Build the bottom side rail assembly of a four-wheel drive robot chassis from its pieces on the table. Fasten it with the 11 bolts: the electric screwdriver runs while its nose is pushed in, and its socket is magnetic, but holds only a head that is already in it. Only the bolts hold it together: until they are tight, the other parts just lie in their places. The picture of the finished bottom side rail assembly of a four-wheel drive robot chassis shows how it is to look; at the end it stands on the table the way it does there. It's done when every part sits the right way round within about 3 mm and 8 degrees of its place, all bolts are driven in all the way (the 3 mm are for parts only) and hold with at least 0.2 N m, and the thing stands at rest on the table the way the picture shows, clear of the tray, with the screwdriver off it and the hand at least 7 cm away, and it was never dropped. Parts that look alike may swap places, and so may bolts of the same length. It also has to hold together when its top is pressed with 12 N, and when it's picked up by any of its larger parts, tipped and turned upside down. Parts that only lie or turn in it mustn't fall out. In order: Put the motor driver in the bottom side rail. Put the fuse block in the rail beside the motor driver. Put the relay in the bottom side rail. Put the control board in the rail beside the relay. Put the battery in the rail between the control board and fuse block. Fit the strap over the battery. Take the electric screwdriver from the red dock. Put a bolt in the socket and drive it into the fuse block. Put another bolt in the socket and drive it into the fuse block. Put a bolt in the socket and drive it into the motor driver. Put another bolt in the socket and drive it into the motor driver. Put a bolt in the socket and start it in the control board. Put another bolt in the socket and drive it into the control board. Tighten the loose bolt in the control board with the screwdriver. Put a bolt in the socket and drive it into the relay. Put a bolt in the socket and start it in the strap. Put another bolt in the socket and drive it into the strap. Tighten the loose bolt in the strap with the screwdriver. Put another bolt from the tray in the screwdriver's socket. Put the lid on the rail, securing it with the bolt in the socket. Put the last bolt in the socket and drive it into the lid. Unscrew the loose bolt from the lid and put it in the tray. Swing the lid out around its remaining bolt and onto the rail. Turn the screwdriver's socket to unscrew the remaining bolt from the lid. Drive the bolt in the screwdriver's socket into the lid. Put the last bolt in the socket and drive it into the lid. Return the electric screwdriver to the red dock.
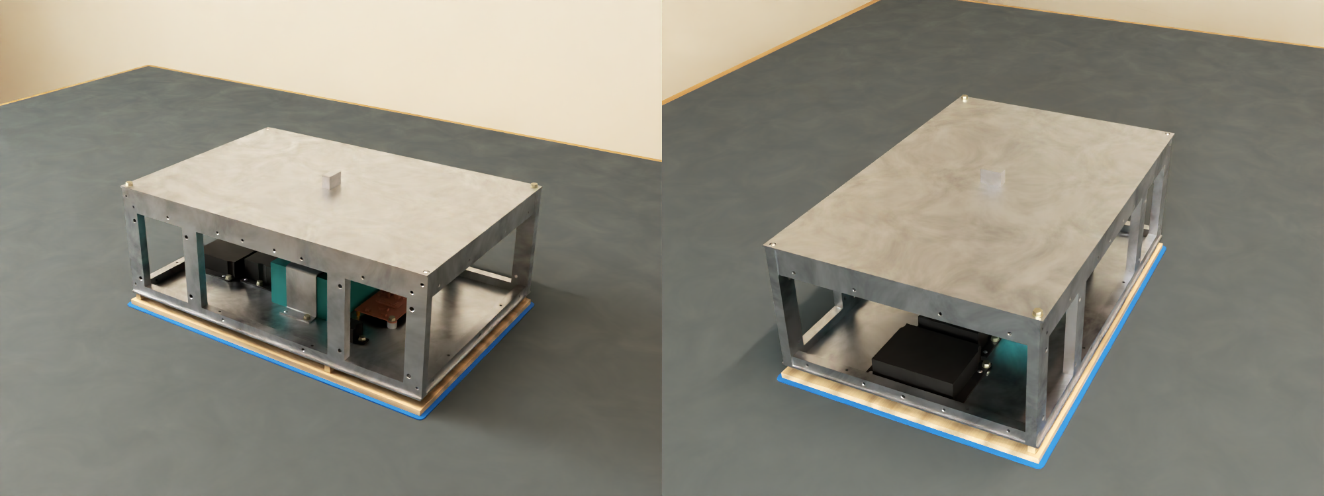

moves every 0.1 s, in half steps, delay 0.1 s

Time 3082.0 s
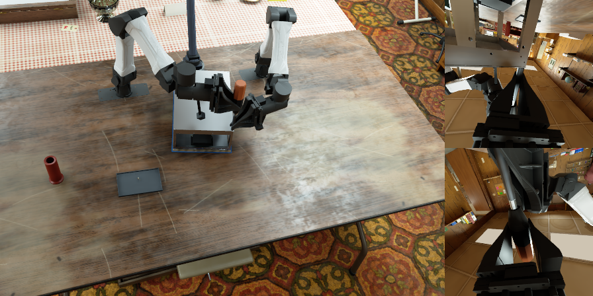C551 R537766509600501496504501600036 L536794509411508456544500410011

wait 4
L501500498500494500500
L503500499500488500500
L505500498502476501500
L505500498502466501500
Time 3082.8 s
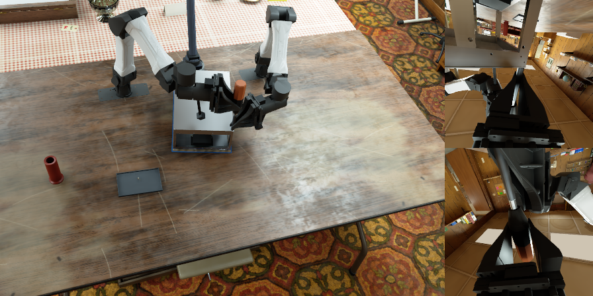C551 R537766509600501496504501600036 L536794509413507452548500413010

L505500498501458503500
L504500500501456503500
L504498500501456503500
L506498501501456503500
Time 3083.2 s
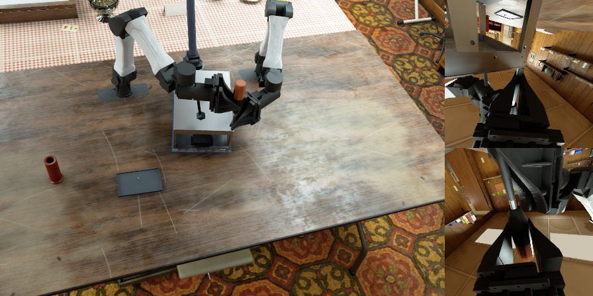C551 R537766509600501496504501600036 L536794509428507431569500428010

L504498500503456504500
L502496501503458504500
L502496501501462503500
L502496501501470503500
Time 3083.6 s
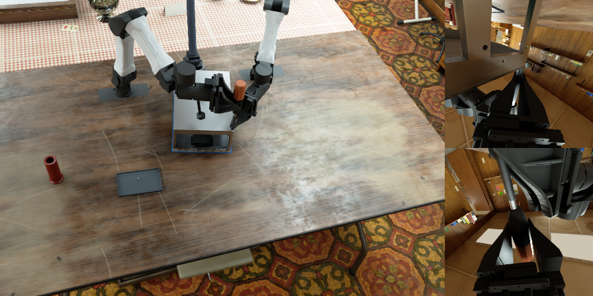C551 R536766509600501496504500600036 L536794510450508414587501450010

L502496501499480502500
hold
hold
L500498500500500500500
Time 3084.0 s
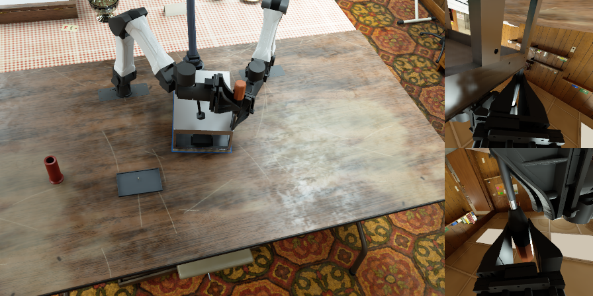C551 R536766509600501496504500600036 L536794510461508408592501461010

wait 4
L500496500500500500515
L500496500500500500507
hold
hold
